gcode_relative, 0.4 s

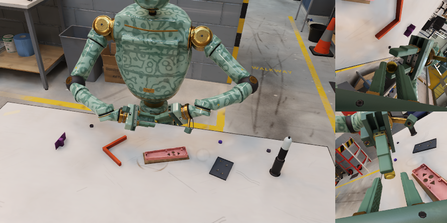R 421 75 911, -22 95 -23, 94 14 -31, 35. L 417 103 921, -1 -89 -46, 34 -44 83, 18. Base. Camera 1409 266 1739, -79 -10 -61, -16 99 5

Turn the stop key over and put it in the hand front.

T1 G91 G1 X2.8 Y-47.9 Z3.1
T2 G91 G1 X5.2 Y6.4 Z-8.3 A5.6 B-0.1 C0.0 S14.5
